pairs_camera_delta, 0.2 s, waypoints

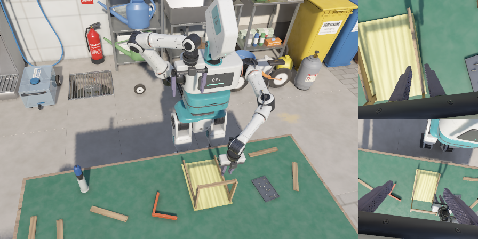R 41 -133 1322, -4 71 71, 97 -14 20, 128. L 259 290 1529, -7 62 78, 98 -11 17, 32. Base. Camera 1395, 4 -70 -71

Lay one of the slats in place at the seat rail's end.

R: position x=+0 y=+0 z=+0 | L: position x=+22 y=-23 z=+0 rotation rx=+0.0 ry=-4.8 rz=-5.0 grip=+22 | base forward=+0 left=+0 turn_left=+0.0
